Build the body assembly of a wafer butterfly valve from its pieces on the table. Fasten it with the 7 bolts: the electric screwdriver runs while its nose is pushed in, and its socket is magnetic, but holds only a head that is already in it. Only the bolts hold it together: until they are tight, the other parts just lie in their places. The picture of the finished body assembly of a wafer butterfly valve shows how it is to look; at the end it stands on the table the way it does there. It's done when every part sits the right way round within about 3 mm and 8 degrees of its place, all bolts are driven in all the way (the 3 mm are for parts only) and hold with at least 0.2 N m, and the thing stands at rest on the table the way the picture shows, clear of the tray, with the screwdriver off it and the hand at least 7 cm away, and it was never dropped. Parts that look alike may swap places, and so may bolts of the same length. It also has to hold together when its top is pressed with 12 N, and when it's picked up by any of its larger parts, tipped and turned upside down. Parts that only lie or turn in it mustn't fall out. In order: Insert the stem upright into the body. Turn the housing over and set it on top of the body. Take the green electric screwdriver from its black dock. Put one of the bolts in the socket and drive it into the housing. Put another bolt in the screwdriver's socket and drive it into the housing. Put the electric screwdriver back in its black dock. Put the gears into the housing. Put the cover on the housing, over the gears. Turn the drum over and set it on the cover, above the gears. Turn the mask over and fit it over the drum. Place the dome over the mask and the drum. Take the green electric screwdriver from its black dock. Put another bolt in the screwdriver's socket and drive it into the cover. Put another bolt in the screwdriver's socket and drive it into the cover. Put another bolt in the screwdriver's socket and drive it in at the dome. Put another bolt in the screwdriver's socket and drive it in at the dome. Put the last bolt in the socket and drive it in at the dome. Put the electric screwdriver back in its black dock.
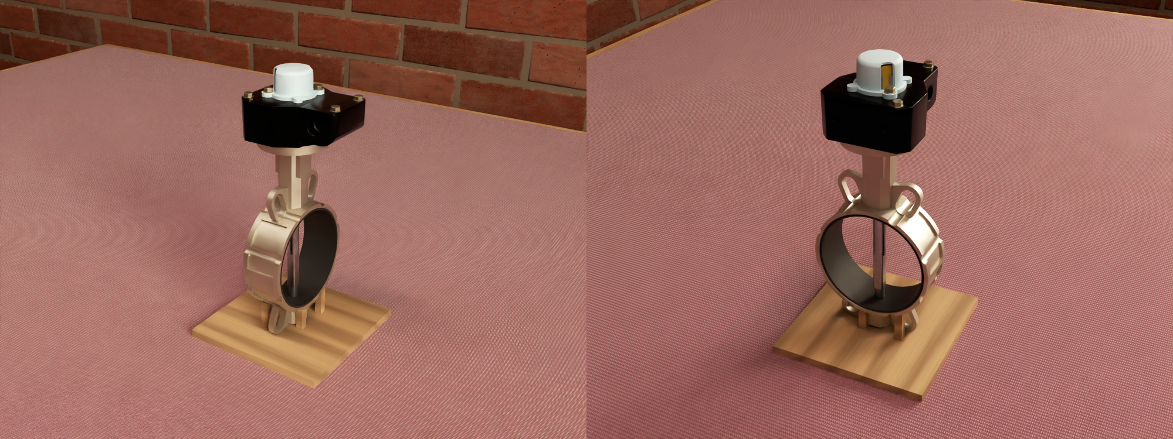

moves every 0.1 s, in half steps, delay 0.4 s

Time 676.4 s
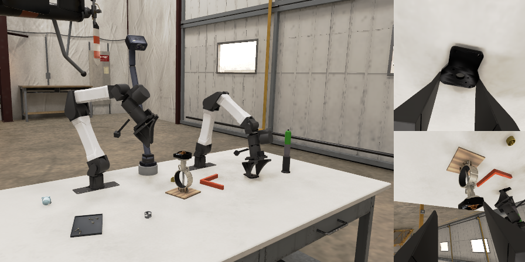C510 R454572581566575496506501600075 L573625644515596478589497546058

L435454482505456504500
L419476483507444508500
L415488482507438508500
L416494481506432505500
L419498483504428501500
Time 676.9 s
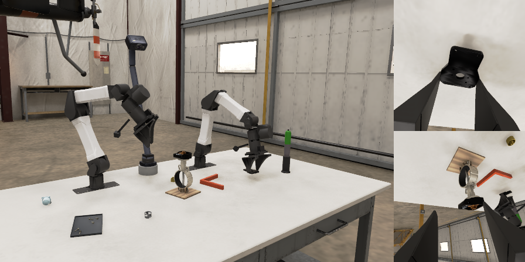C510 R454572581566575496506501600075 L572617642517596478586496551058

L424498484504426498500
L431498482501424496500
L436500481499424492500
L440502479496426489500
L450508476493430487500
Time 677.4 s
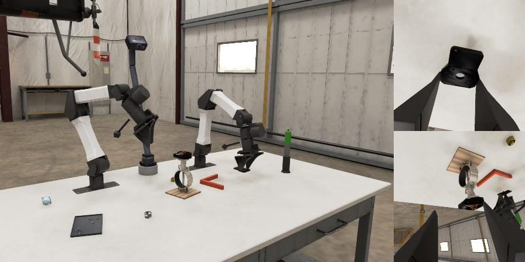C510 R454572581566575496506501600075 L559615637518597485570498571058

L461512475488436486500
L476520476484446485500
L490526480482458484500
L499524484483470486500
L505516486
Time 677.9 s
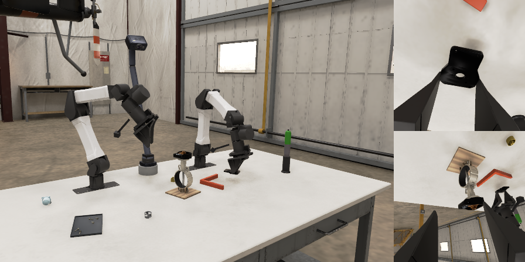C510 R454572581566575496506501600075 L547616632524597493541497591058

hold
L511498486
L509494489
L506494492493496492500
hold
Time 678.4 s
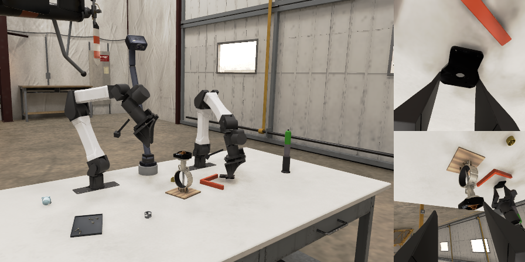C510 R454572581566575496506501600075 L543622630529596495521499598058

hold
hold
hold
hold
hold
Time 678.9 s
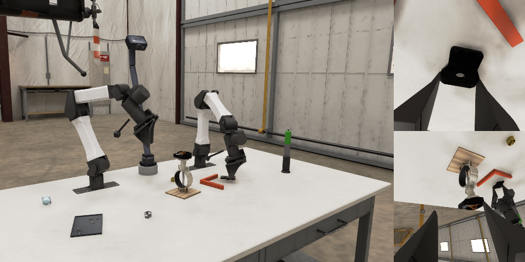C510 R454572581566575496506501600075 L544622629530595493519502598058

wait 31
L501502498498498496500
L504510498501498498500
L505510494
L506510489
L505514486504498498500
L505516486504498498500
L505514486504498498500
L505508486
L507504488500498497500
L507504488500498497500
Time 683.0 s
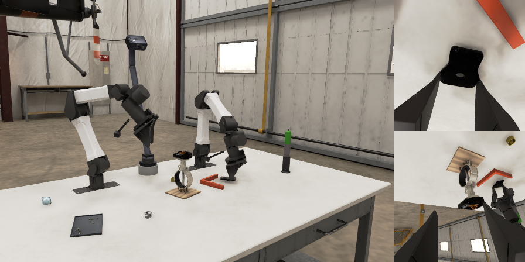C510 R454572581567575496506501600075 L544624629530595494518500598058

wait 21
L507504488500498497517
L505502491
L502498497498500499500
L502496497
L501494498
hold
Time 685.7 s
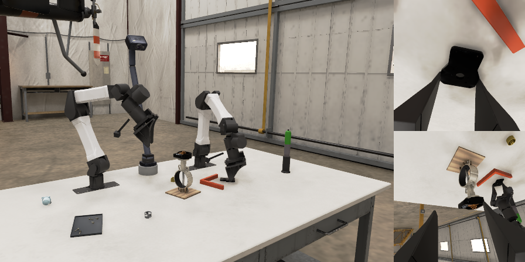C510 R454571581567574496506501600075 L543625629529596496518498598058

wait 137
R507492501500500497500 L502486494
R521488496498502496500 L500474490494498498500
R545484497498504496500 L497460490494502498500
R574478496 L495444491493506499500
R611470500498506496500 L504418498491508498500
R642464504498508493500 L518394509488512499500
R662468510 L537378531488520496500
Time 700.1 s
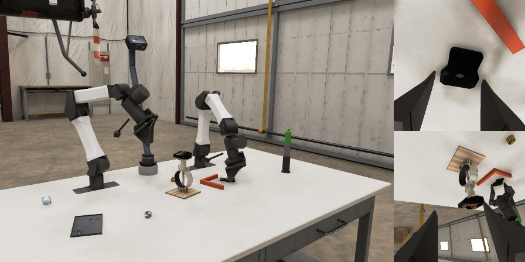C510 R454571581567574496505501600075 L543625629529596496518498598075

R675476517499512492500 L551370555489528494500
R673492528 L563368582490536490500
R669506537501514493500 L563372602493546487500
R660520548 L558374614496552482500
R654534556501514493500 L549374619498556476500
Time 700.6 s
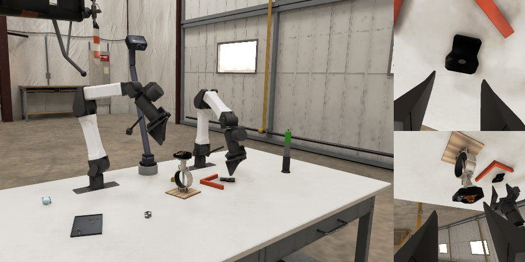C510 R470569583566575496505501600075 L545615629530595492521502598075

R649546560 L537382612501558473500
R643556563500512490500 L523392601504554472500
R635566567500512490500 L507416579506548476500
R627574571501512488500 L497442553505540484500
R618580576501512488500 L491466528
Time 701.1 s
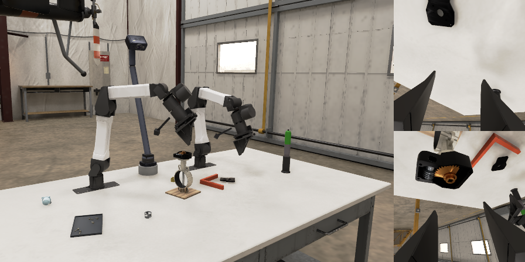C510 R498571590566575495507501600075 L558594645537591482534505594075

R613584580503512487500
R606588588 L492486504501514498500
R603590595503510487500
R597592601502510484500
R590596603502510484500
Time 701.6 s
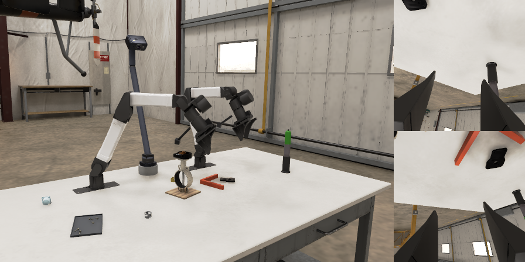C510 R519584603566575494509500600075 L562580660545586475553497585075

R578594599504510485500
R569588587
R558568565503510487500
R546544541
R534522521
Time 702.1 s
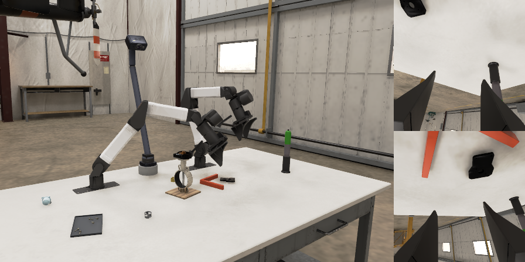C510 R533602619568573493511499599075 L561580660544586474557496582075

hold
L498484499
R520498500502506491500
hold
R514506501
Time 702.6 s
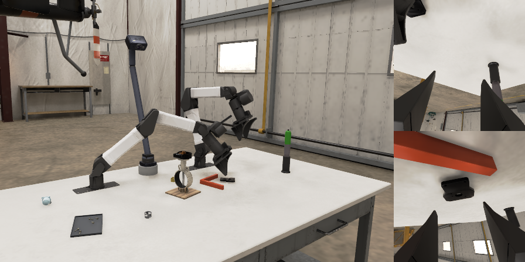C510 R539615632569572493512498599075 L561580660544586474557496582075

hold
hold
hold
hold
hold
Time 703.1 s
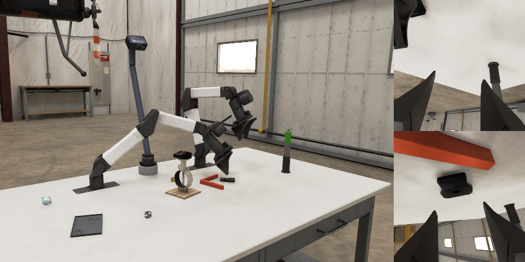C510 R541614632571569492513497599075 L561580660544586474557496582075

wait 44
R507514498500504500500
R505524494500502503500
R509538489499502504500
R512556484499502507500
R517570485498502509500
R522574484
R521566486498504506500
R517548491
hold
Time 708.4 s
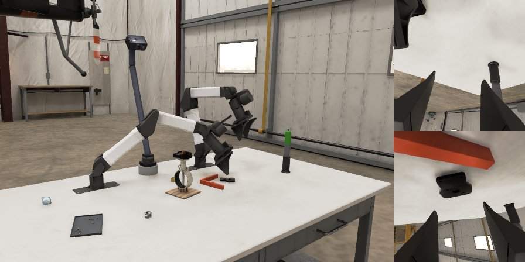C510 R542615631571569492514497599075 L562580660544586474557496582075

R512516497
hold
hold
hold
hold
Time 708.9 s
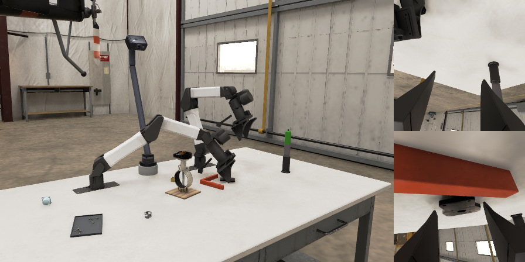C510 R544624630569572491515499599075 L562580660544586474557496582075

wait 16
R502520494500502503474
hold
hold
hold
hold
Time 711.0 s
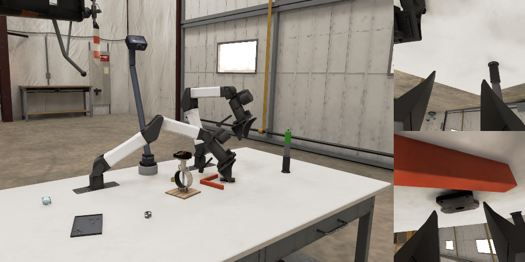C510 R545623630570571491515498599075 L562580660544586474557496582075

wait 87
R502506494500500500500
R504482495500500497500
R505450494502498494500
R503412492502496491500
R499378484502492491500
R494342472499486492500
R486310456497478490500
R474288439495468491500
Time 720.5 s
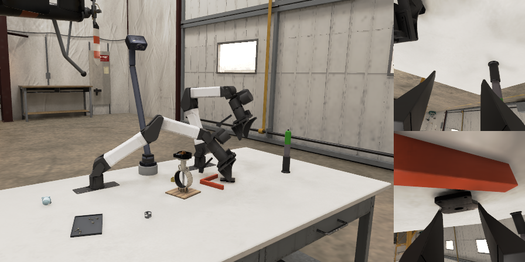C510 R545622630570571491515498599058 L562580660544586474557496582075

R457288421493462492500 L496496492497502500500
R445302411488454496500 L496508482496502505500
R430322410487450497500 L492516461490504510500
R417338415484446501500 L485520438482506514500
R404348425484444501500 L473524408472510519500
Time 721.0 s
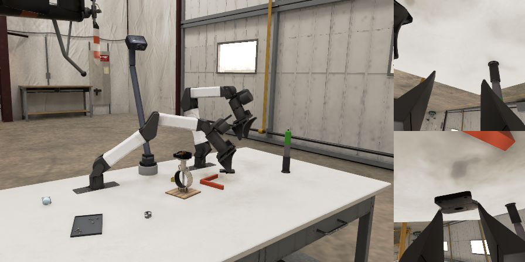C510 R543607625570571495508499600058 L562580660544586474557496582075

R394350431486442499500 L458526381465514526500
R388364436488440499500 L442524363458516531500
R383388439489438501500 L429520354456516537500
R377420443491436505500 L419516353457516542500
R372456449494434508500 L411512357456516547500
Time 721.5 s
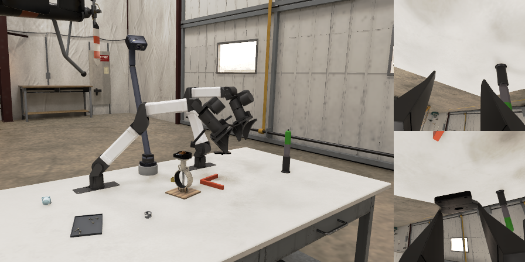C510 R534581608570571506486506599058 L560581654540586468560503580075

R365486458497430510500 L402510365461516551500
R358508468501428511500 L395508375464518553500
R359516479505428506500 L383502384467520555500
R367512488510430497500 L373496393471520556500
R386508497511438489500 L366492406475522559500
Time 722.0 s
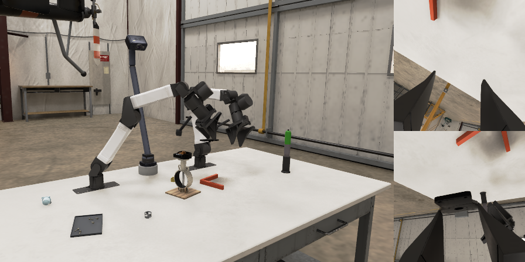C510 R517566594566572520459512591058 L548584631519582446566530569075

R415502505510448480500 L361490418479522560500
R446498511509460479500 L362488430485524562500
R473498515506470479500 L360486442491524561500
R492494514 L367484452493524558500
L380484465497522553500
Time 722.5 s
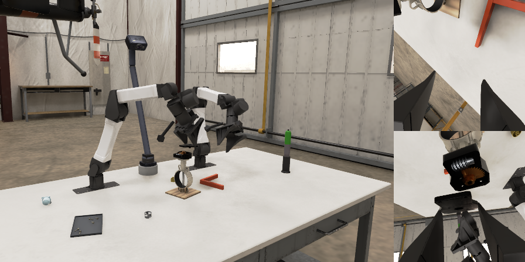C510 R494573587550576541433505574058 L529584614490574433562557554075

R504486508 L402486477497520546500
L429490483500514536500
L453496489502510527500
L469500494
hold
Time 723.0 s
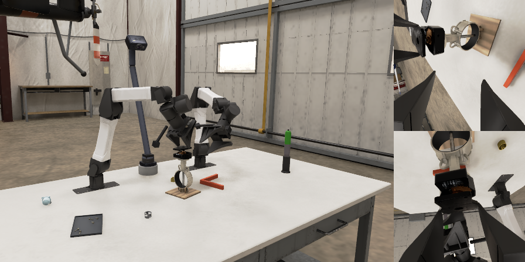C510 R489575588547573549424506565058 L507581605461563433550576542075

hold
hold
hold
hold
hold
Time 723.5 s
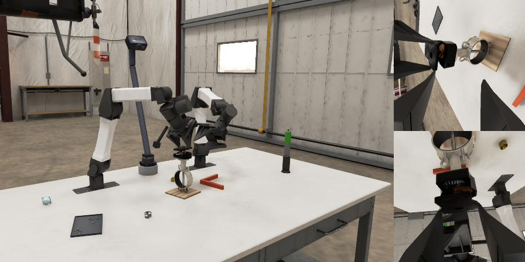C510 R489575588548572550423507564058 L501579603452558435544581540075

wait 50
R499498507502498497500
R499520507505498506500
R497532508504498511500
R497538508505498514500
R495540504
R494540501505500514500
R493536499
R493530499504500511500
hold
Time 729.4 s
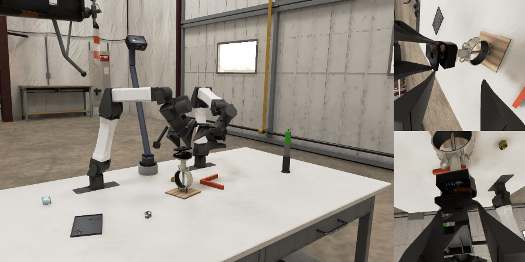C510 R489576589547573550423506564058 L501579603451558435543581540075

hold
hold
hold
hold
hold
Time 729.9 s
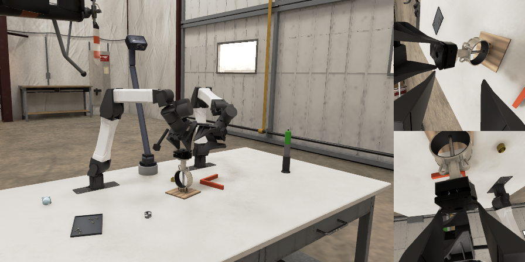C510 R489579588545574551423503564058 L501579603451558435543581540075

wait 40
R493514502501500506500
R489498507502498501500
R487488507500498500500
R485488509
R484490511
R483492509500500503500
R481494508
R478496508501500506500
R478498508
R475500509
R474500510501500508500
hold
hold
hold
hold
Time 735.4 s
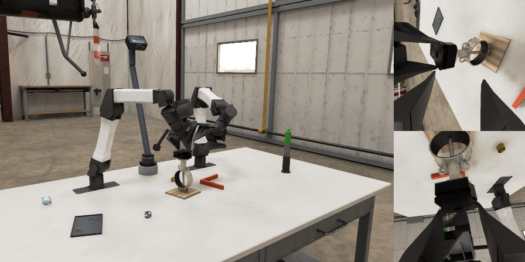C510 R489579589544574551423503563058 L501579603451558435543581540075

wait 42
R485500503501500506500
R498500496500500500500
R506500492
R509502492
R508504493498500499500
R509506495497500500500
R509506495
R509506492
R510508490
R511510489496502502500
hold
hold
hold
hold
hold
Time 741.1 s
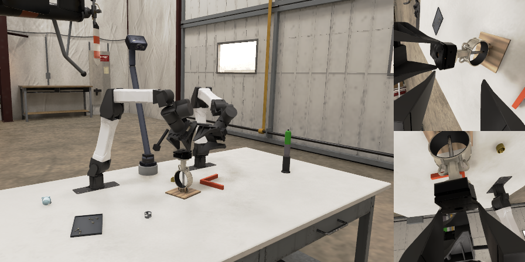C510 R489579589544574551423502564058 L501580603451558435543581540075

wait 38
R504498495497502498500
R499490502496502495500
R495492504497502498500
R493496502
R493500499496504499500
R491502498496504502500
